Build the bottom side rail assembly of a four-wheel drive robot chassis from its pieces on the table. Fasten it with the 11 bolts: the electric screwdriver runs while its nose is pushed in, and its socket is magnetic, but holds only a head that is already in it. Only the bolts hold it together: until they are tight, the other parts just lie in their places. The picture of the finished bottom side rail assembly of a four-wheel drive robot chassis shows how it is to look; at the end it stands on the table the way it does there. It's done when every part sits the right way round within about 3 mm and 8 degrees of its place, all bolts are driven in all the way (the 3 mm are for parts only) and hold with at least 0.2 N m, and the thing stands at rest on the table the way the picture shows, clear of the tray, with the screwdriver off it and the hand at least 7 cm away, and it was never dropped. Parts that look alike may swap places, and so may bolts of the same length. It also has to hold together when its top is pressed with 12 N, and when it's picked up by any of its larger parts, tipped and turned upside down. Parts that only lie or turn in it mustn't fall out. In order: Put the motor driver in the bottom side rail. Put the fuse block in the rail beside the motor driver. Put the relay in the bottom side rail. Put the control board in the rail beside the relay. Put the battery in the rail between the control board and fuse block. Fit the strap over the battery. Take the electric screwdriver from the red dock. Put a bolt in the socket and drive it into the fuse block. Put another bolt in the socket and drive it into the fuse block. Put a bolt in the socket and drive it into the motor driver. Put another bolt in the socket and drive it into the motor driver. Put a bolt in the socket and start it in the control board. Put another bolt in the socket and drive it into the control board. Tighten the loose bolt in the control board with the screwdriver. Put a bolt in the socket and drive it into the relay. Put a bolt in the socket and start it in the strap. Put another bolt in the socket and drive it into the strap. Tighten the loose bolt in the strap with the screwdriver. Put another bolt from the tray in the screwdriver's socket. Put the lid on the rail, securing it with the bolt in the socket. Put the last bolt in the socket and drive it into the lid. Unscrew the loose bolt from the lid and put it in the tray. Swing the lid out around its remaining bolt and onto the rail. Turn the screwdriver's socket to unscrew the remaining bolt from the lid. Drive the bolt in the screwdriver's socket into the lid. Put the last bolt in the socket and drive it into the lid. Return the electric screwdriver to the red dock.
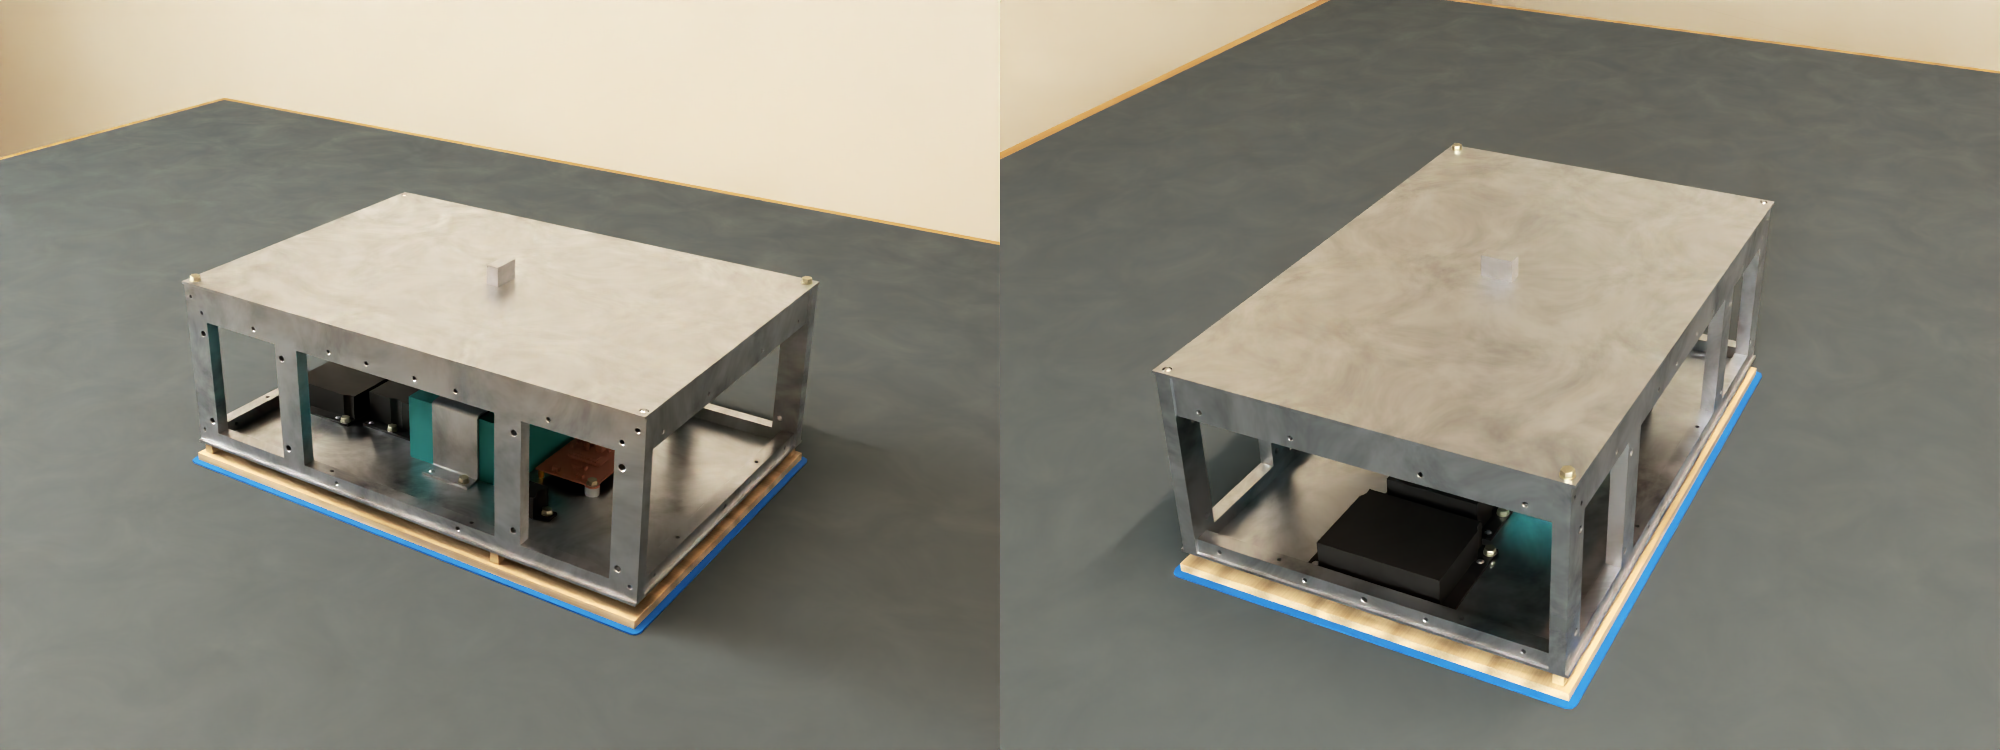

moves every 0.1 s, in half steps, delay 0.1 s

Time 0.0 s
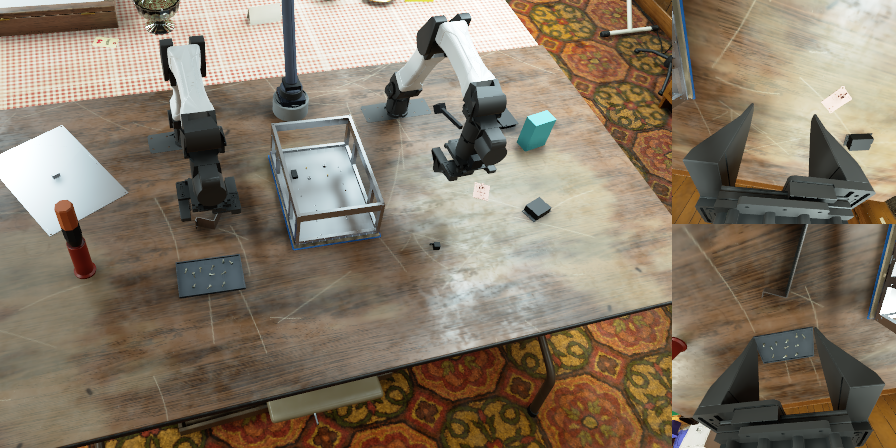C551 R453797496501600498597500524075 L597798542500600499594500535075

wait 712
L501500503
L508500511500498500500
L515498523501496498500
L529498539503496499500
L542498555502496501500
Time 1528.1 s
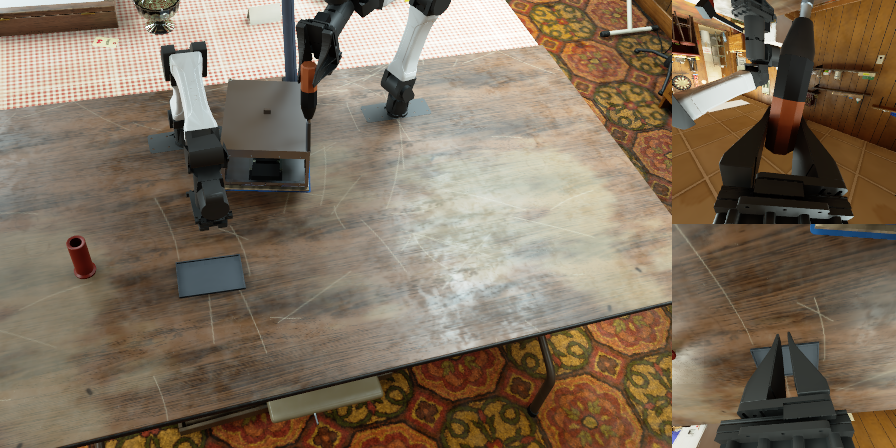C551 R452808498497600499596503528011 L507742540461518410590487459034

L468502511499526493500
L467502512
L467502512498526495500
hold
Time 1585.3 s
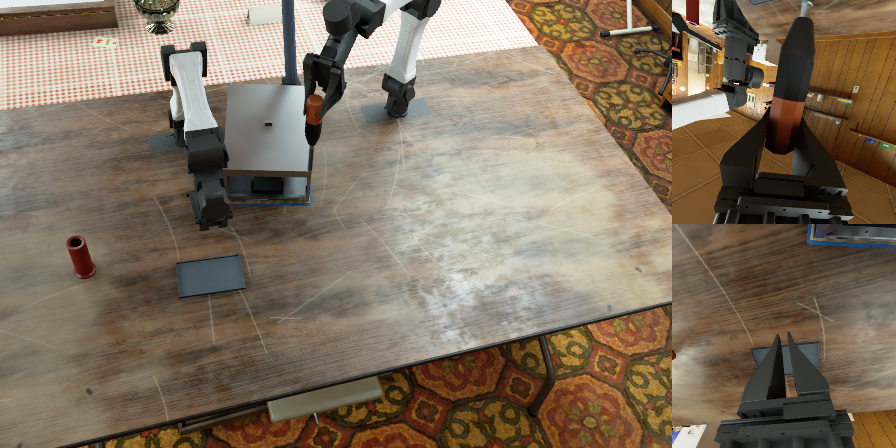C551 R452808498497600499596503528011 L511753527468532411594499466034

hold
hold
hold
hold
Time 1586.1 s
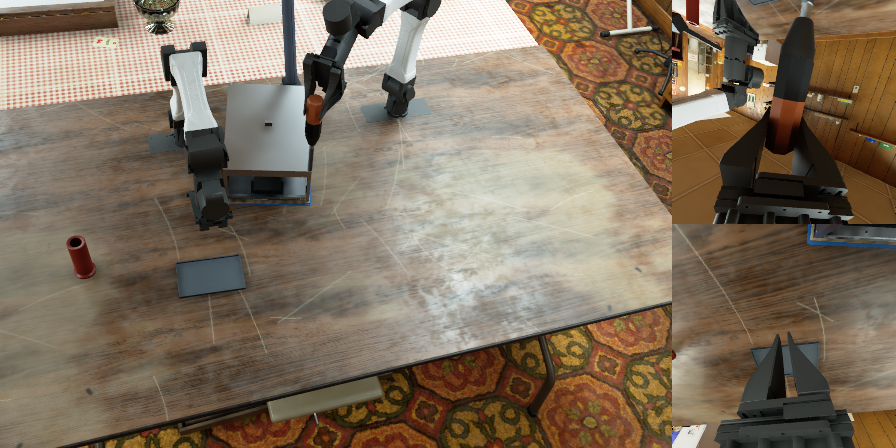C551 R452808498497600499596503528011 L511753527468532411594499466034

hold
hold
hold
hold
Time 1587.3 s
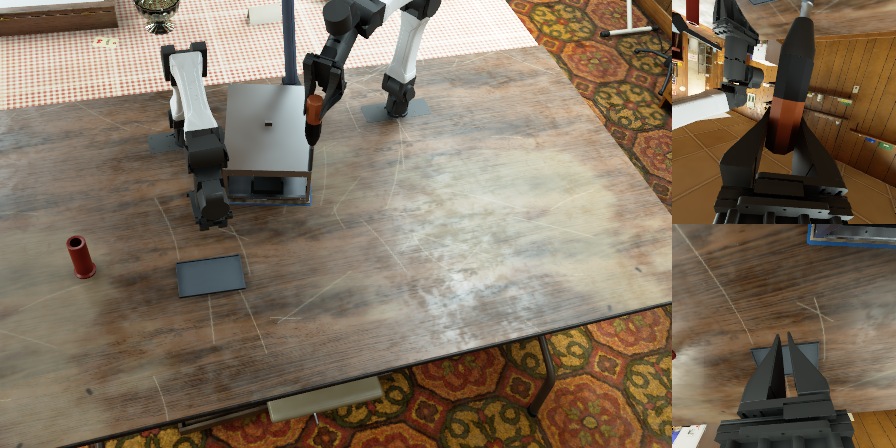C551 R452808498497600499596503528011 L511753527468532411594499466034

hold
hold
hold
hold
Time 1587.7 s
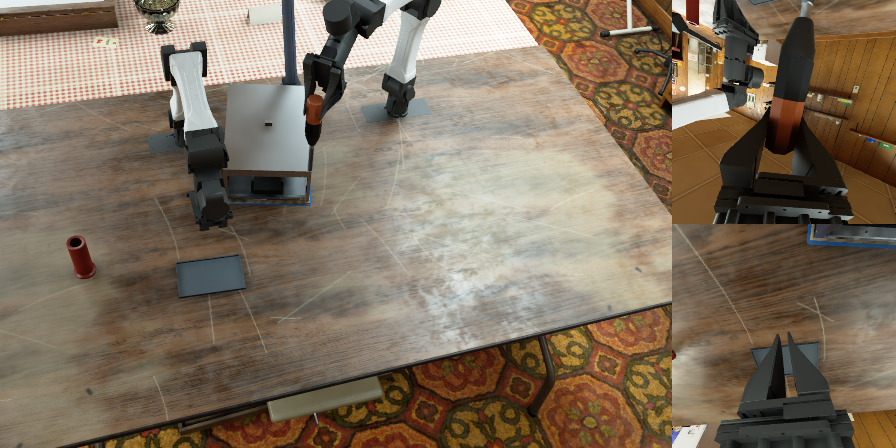C551 R452808498497600499596503528011 L511753527468532411594499466034

hold
hold
hold
hold
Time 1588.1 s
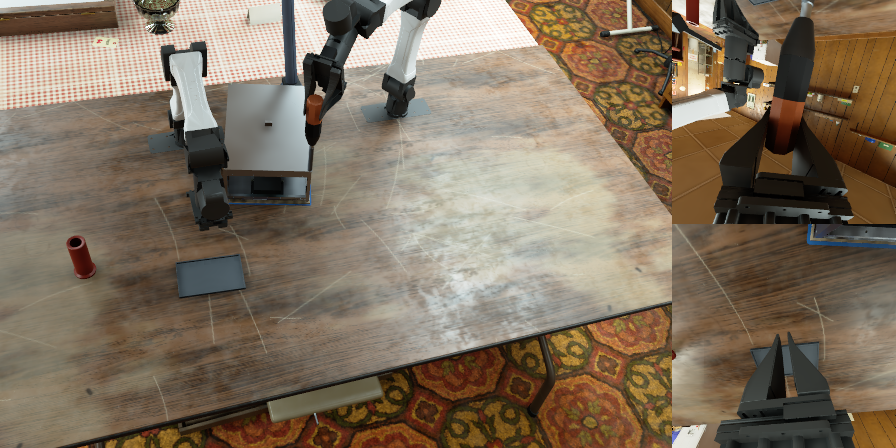C551 R452808498497600499596503528011 L511753527468532411594499466034

hold
hold
hold
hold
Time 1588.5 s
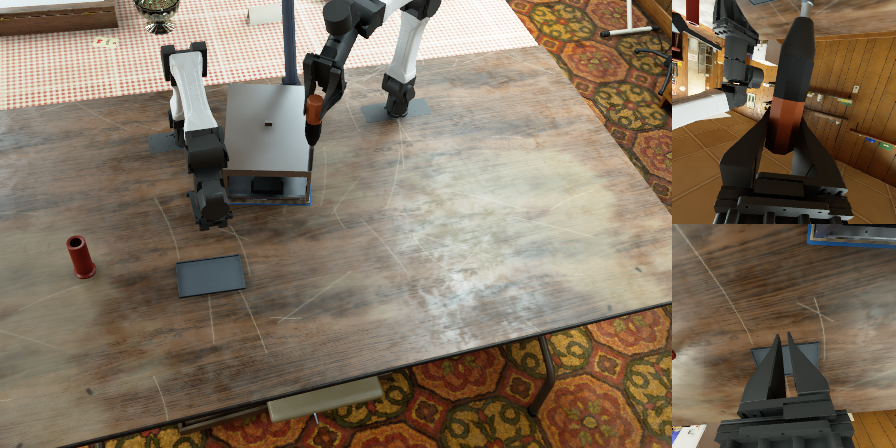C551 R452808498497600499596503528011 L511753527468532411594499466034

hold
hold
hold
hold
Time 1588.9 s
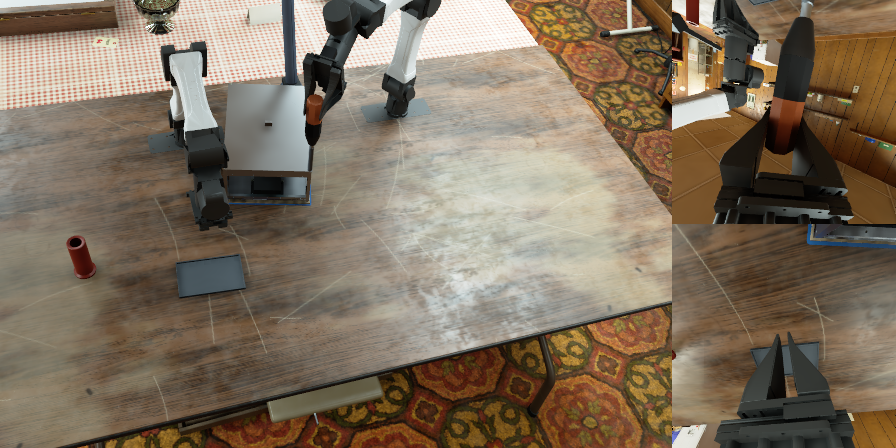C551 R452808498497600499596503528011 L511753527468532411594499466034

hold
hold
hold
hold
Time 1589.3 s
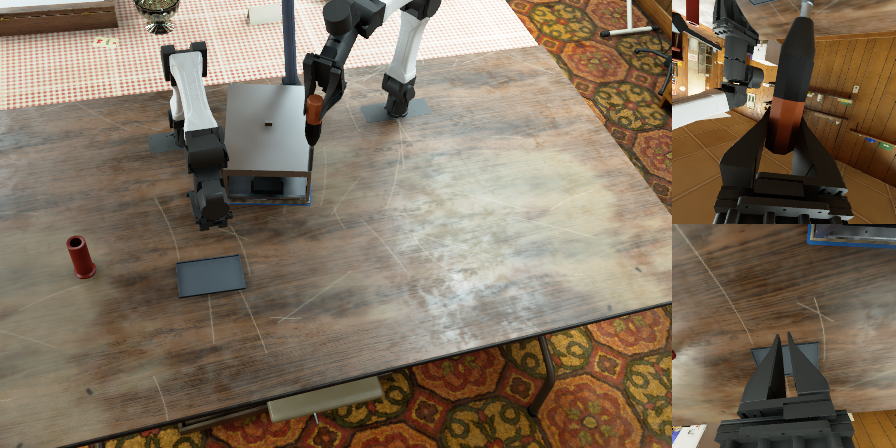C551 R452808498497600499596503528011 L511753527468532411594499466034

hold
hold
hold
hold
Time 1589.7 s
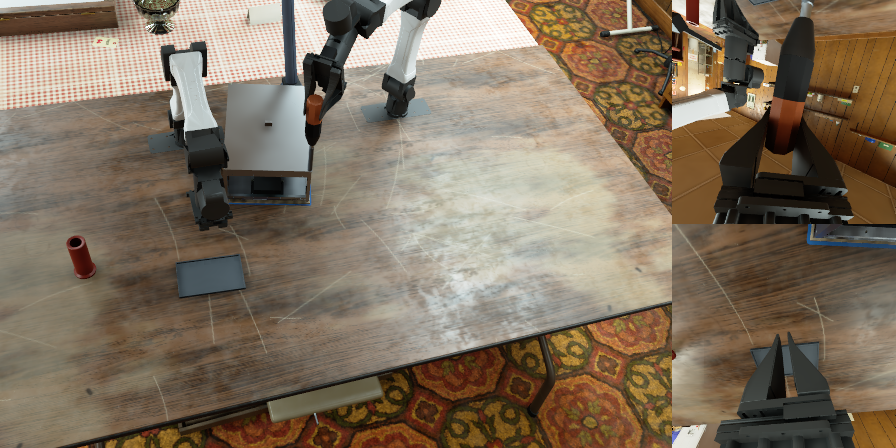C551 R452808498497600499596503528011 L511753527468532411594499466034

hold
hold
hold
hold
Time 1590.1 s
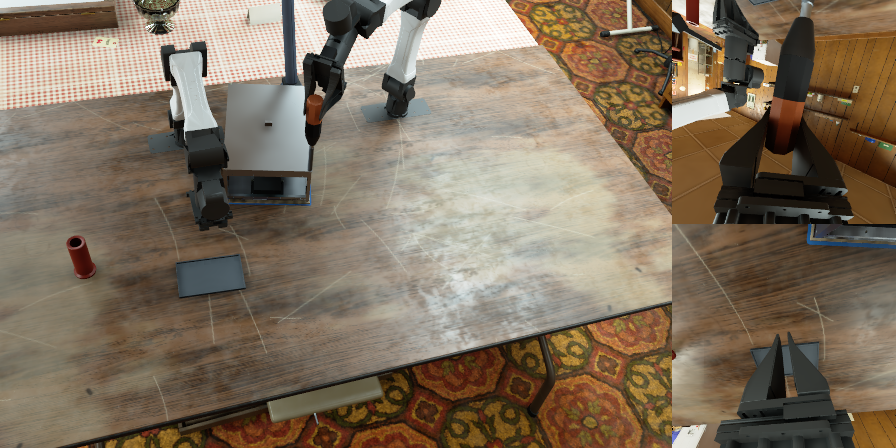C551 R452808498497600499596503528011 L511753527468532411594499466034

hold
hold
hold
hold
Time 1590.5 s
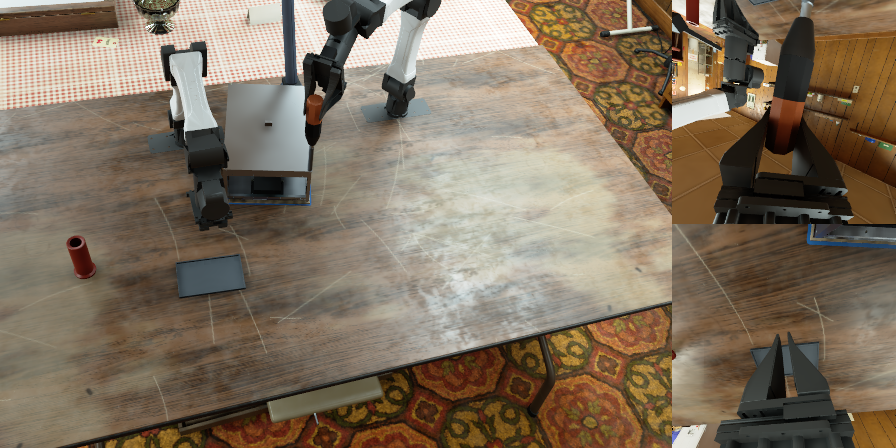C551 R452808498497600499596503528011 L511753527468532411594499466034

hold
hold
hold
hold
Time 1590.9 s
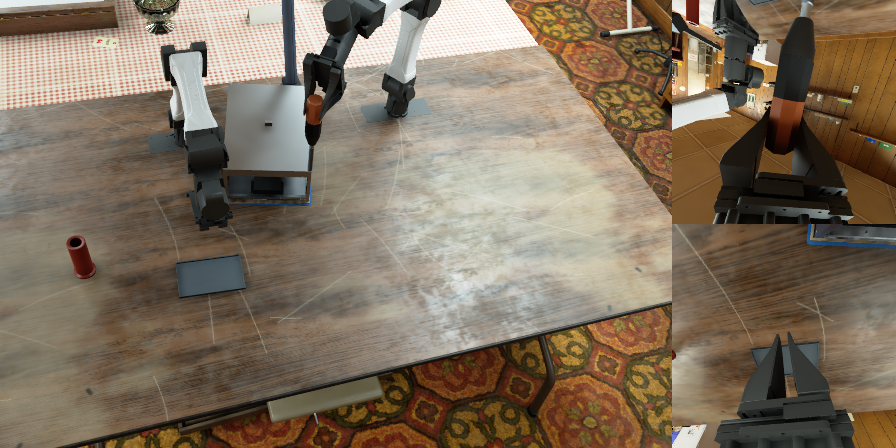C551 R452808498497600499596503528011 L511753527468532411594499466034

hold
hold
hold
hold
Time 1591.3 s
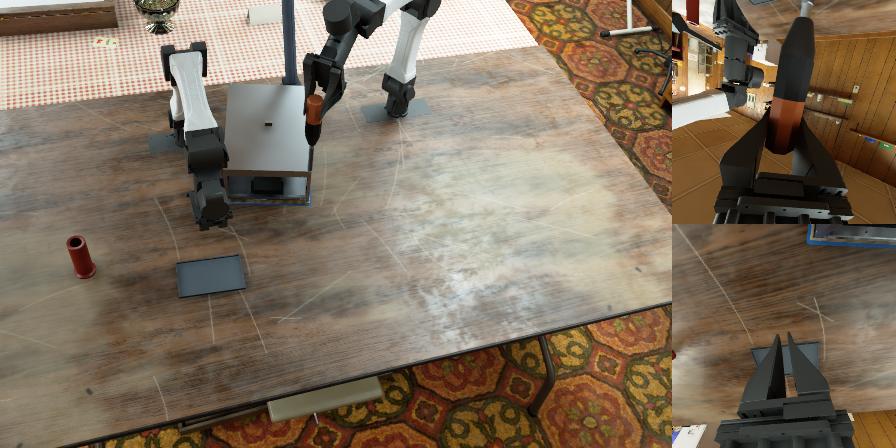C551 R452808498497600499596503528011 L511753527468532411594499466034

hold
hold
hold
hold
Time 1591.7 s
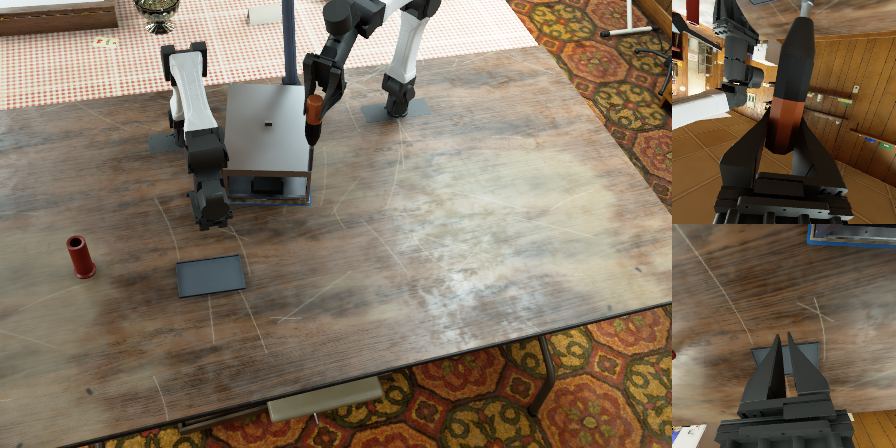C551 R452808498497600499596503528011 L511753527468532411594499466034

hold
hold
hold
hold
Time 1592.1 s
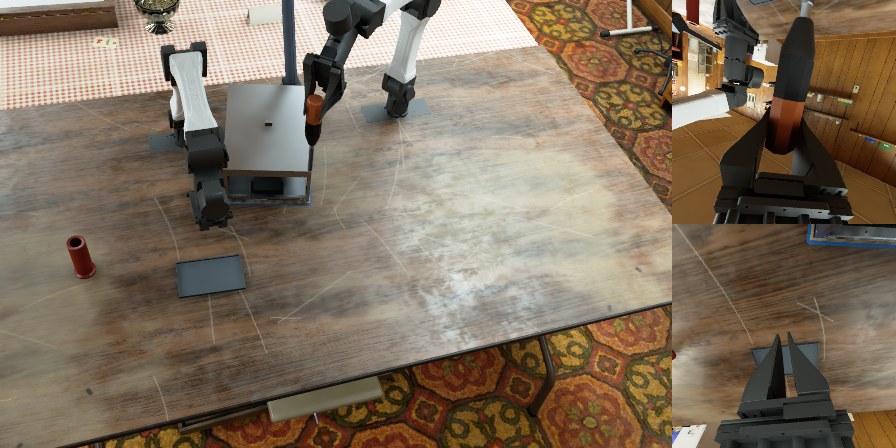C551 R452808498497600499596503528011 L511753527468532411594499466034

hold
hold
hold
hold
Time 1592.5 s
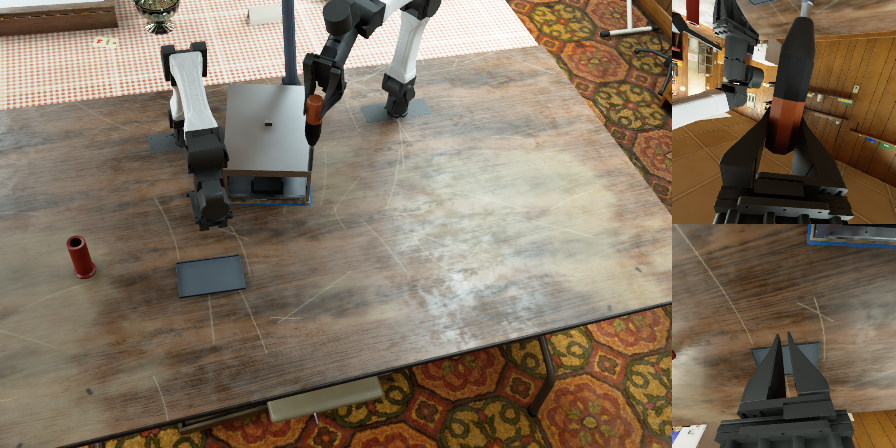C551 R452808498497600499596503528011 L511753527468532411594499466034

hold
hold
hold
hold
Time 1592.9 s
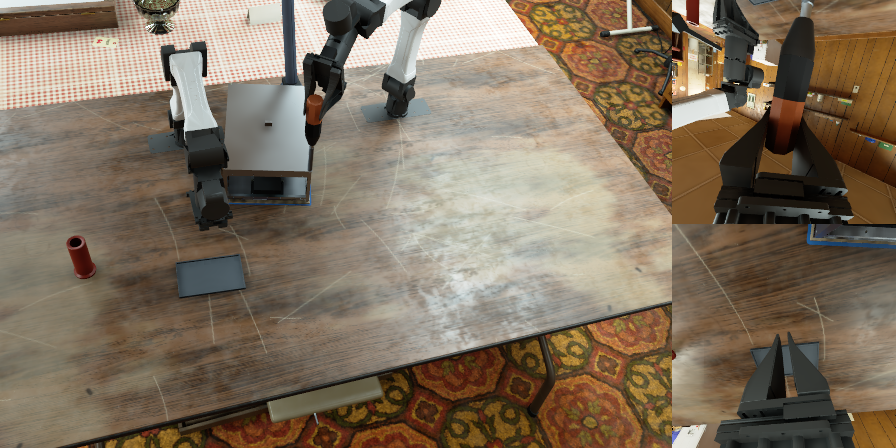C551 R452808498497600499596503528011 L511753527468532411594499466034

hold
hold
hold
hold
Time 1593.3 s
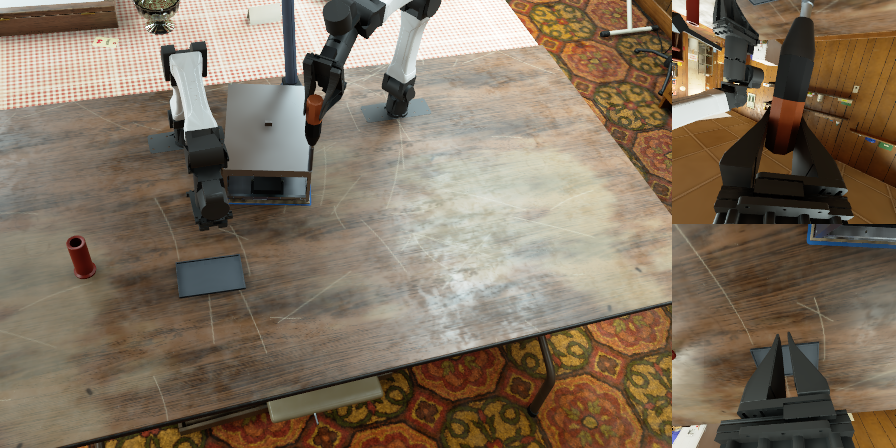C551 R452808498497600499596503528011 L511753527468532411594499466034

hold
hold
hold
hold
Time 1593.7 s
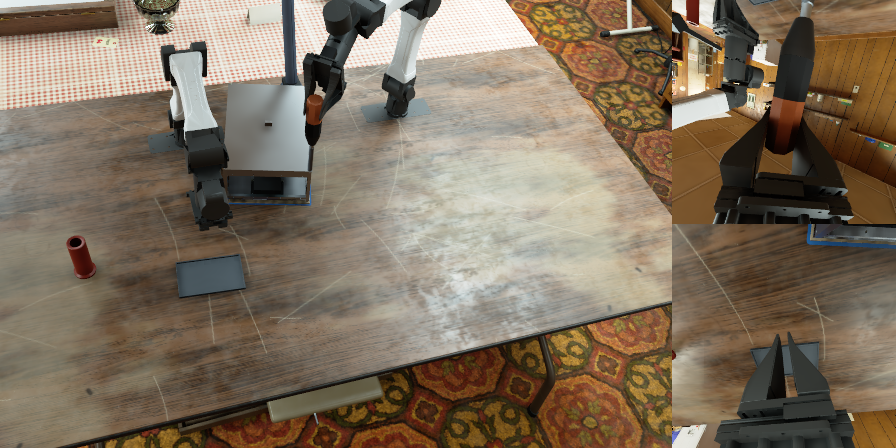C551 R452808498497600499596503528011 L511753527468532411594499466034

hold
hold
hold
hold
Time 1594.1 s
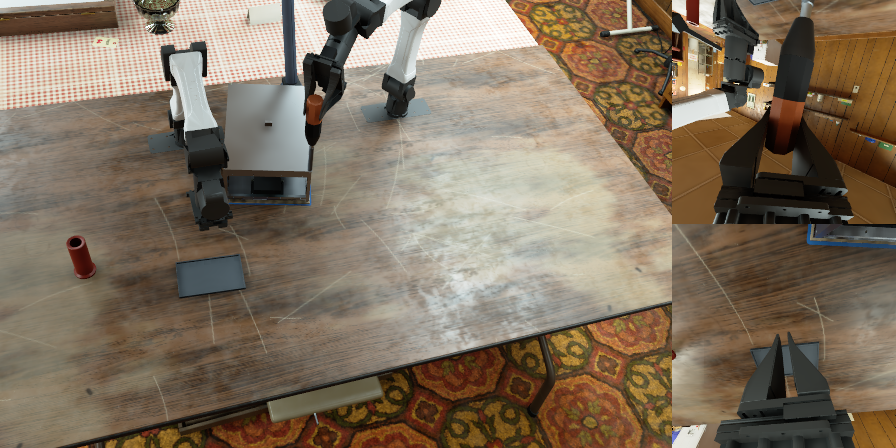C551 R452808498497600499596503528011 L511753527468532411594499466034

hold
L480386472460498531500
L480386472460496531500
L481388470460494531500
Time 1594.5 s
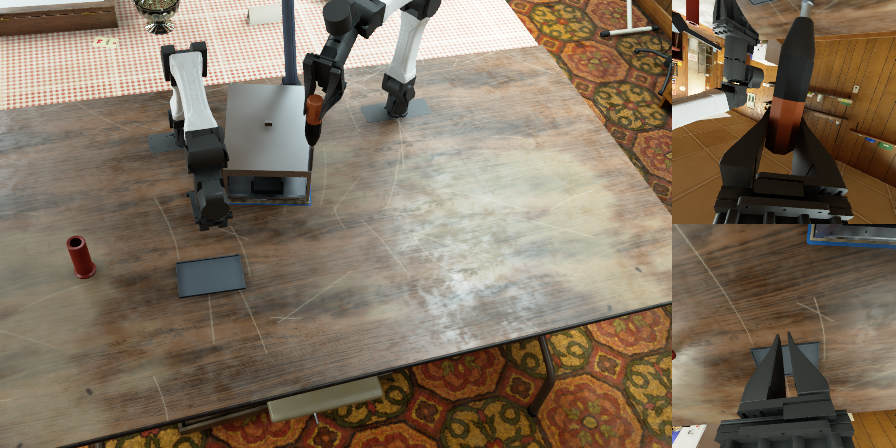C551 R452808498497600499596503528011 L511753527468532411594499466034

L482388469460494531500
L484386470460492531500
L484386470460492531500
L487386469460492531500
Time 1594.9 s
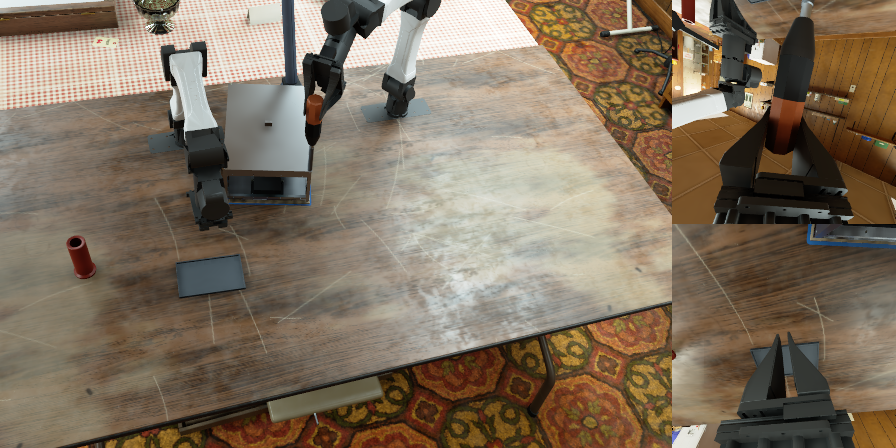C551 R452808498497600499596503528011 L511753527470532410595499468034

L487386469460492531500
L485386468460492531500
L487386469
hold
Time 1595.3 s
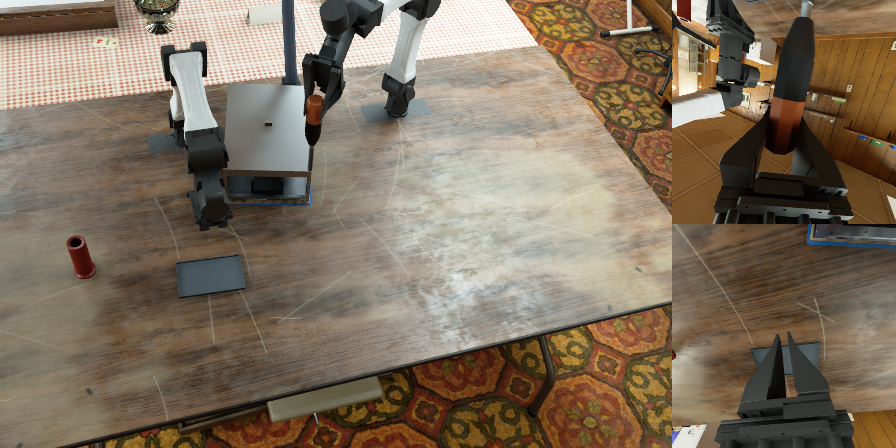C551 R452808498497600499596503528011 L511753527472532410595499470034

hold
hold
hold
L484386470460494531500
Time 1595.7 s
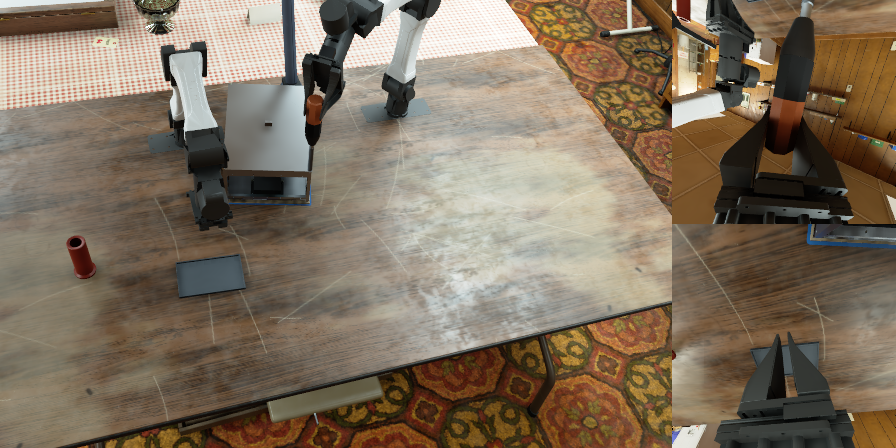C551 R452808498497600499596503528011 L511753527472532410595499470034

hold
hold
hold
hold
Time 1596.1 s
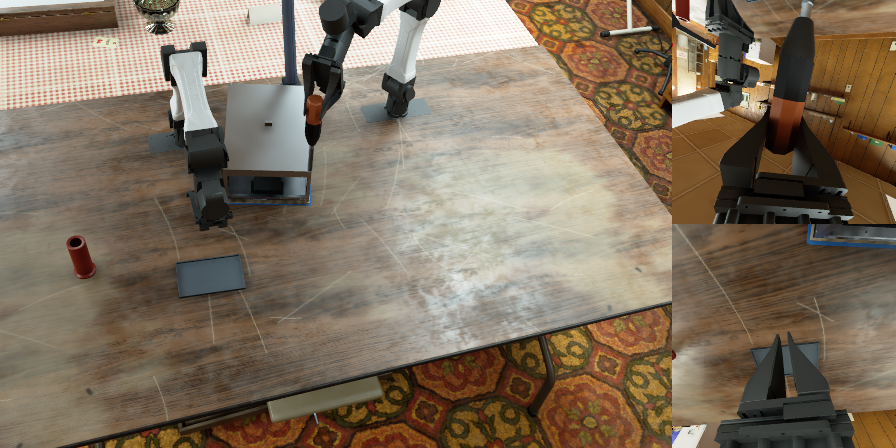C551 R452808498497600499596503528011 L511753527472532410596499471034

hold
hold
hold
hold
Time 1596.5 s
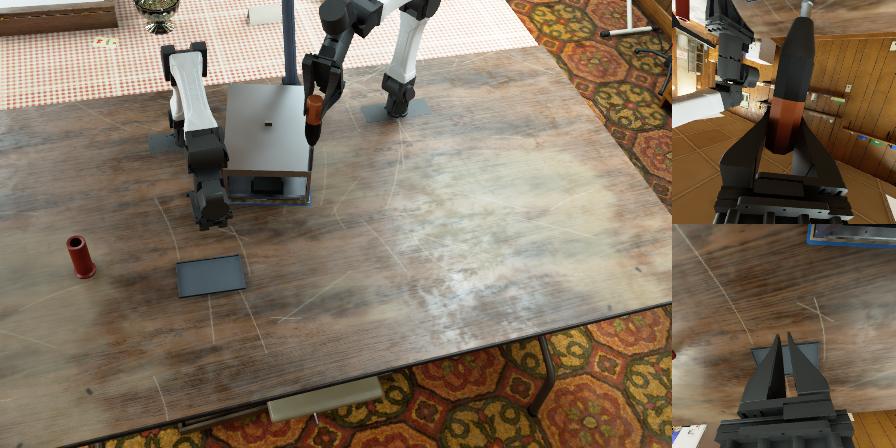C551 R452808498497600499596503528011 L511753527472532410596499471034

hold
hold
hold
hold
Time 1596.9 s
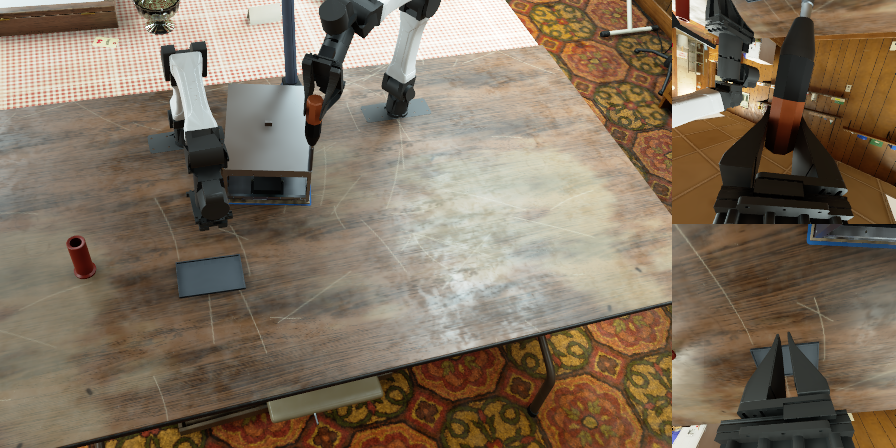C551 R452808498497600499596503528011 L511753527472532410596499471034

hold
hold
hold
hold
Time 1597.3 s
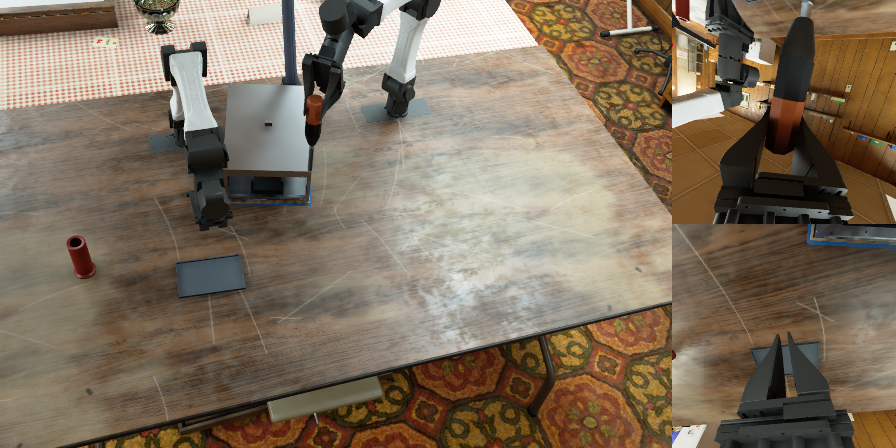C551 R452808498497600499596503528011 L511753527472532410596499471034

hold
hold
hold
hold
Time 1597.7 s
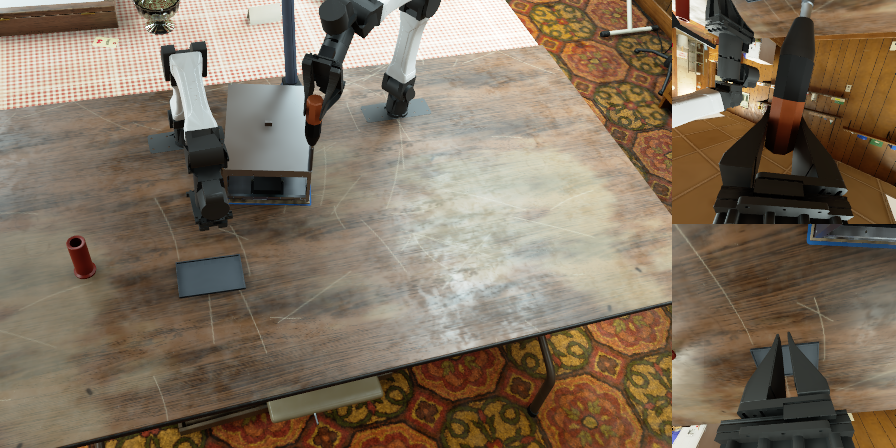C551 R452808498497600499596503528011 L511753527472532410596499471034

hold
hold
hold
hold
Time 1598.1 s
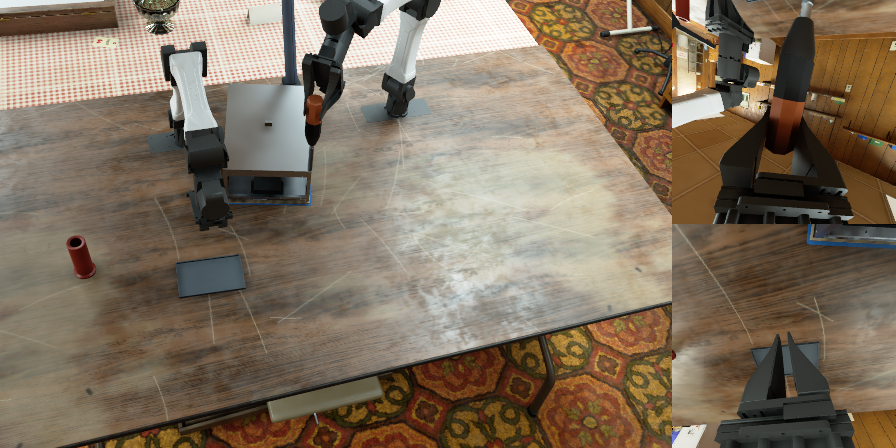C551 R452808498497600499596503528011 L511753527472532410596499471034

hold
hold
hold
hold
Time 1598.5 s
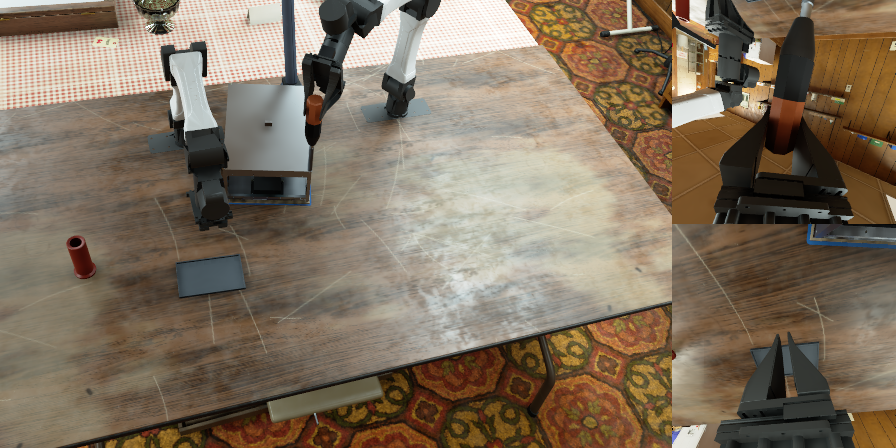C551 R452808498497600499596503528011 L511753527472532410596499471034

hold
hold
hold
hold
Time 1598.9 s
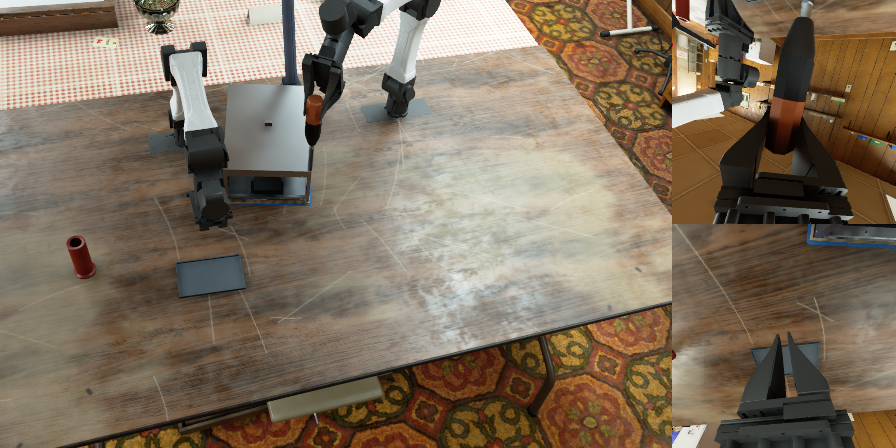C551 R452808498497600499596503528011 L511753527472532410596499471034

hold
hold
hold
hold
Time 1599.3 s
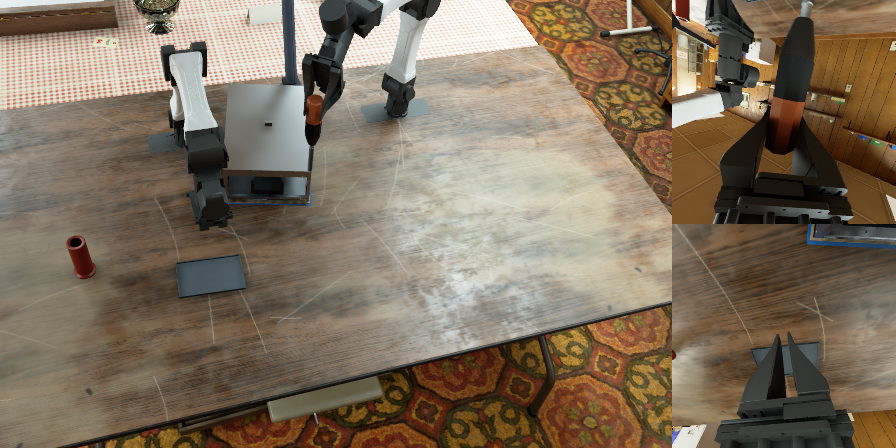C551 R452808498497600499596503528011 L511753527472532410596499471034

hold
hold
hold
hold
